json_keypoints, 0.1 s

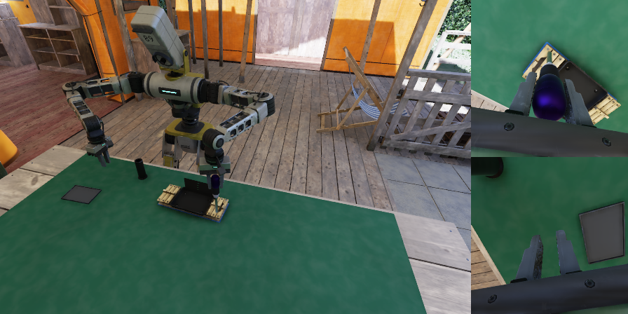R 400 -223 133, 0 0 -100, 100 2 0, 20. L 457 366 207, 0 0 -100, 41 -91 0, 35. Base. Camera 1111 638 852, -78 -23 -59, -30 95 2
{"right": {"points": [400.5, -223.1, 252.5, 380.5, -223.5, 132.6, 420.2, -222.5, 132.5]}, "left": {"points": [456.8, 365.6, 326.7, 468.3, 341.1, 206.6, 445.9, 390.9, 206.7]}, "base": [0.0, 0.0, 0.000]}

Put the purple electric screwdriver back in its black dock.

{"right": {"points": [399.5, -262.4, 252.3, 379.6, -262.6, 132.3, 419.3, -261.6, 132.3]}, "left": {"points": [446.5, 327.9, 350.6, 450.9, 319.3, 230.5, 442.7, 337.5, 230.6]}, "base": [-0.2, 0.0, 0.000]}
